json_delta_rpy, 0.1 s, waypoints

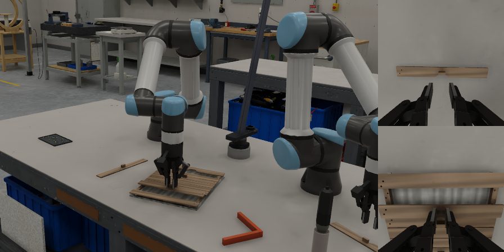R 502 60 55, 0 0 -100, 33 -94 1, 17. L 323 694 81, 1 1 -100, -31 -95 -1, 32. Camera 1555 1042 698, -72 -62 -29, -66 75 3

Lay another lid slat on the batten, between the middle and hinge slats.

{"right": {"position": {"x": -0.1, "y": -0.1, "z": -7.4}, "rotation": {"roll": 0.0, "pitch": -0.1, "yaw": -0.9}, "grip": 0.00}, "left": {"position": {"x": -0.7, "y": 0.1, "z": 0.0}, "rotation": {"roll": -0.1, "pitch": 0.5, "yaw": -0.5}}}
